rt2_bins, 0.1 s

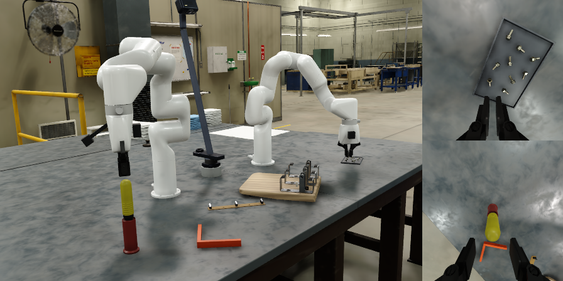R 399 -721 263, 0 0 -100, -87 50 0, 54. L 413 603 59, 0 1 -100, 75 66 1, 11. Camera 1361 -1286 538, -71 68 -19, 69 72 -4

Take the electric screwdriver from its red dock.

0 128 128 126 128 128 128 99 127 128 126 128 128 128 225
